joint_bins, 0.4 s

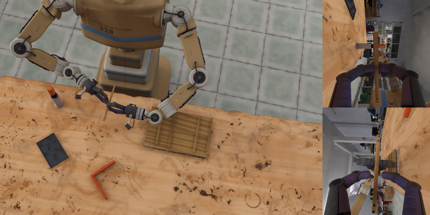R joints 72 39 -113 116 34 -12 -122, 432 3 137, 50 86 0, 0 0 -100, 22, tips 0 -20 130, 0 19 131. L joints 72 31 -91 76 0 49 -111, 457 -1 136, -7 -100 0, 5 0 100, 5, tips 0 12 130, 0 -10 130. Torso joints 372. Base. Camera 1052 314 1742, -37 -4 -93, -15 99 2

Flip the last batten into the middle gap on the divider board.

143 159 117 157 124 128 114 44 128 129 128 128 128 128 137 136 122 134 121 126 128 0 128 128 128 128 128 128 127 128 128 128
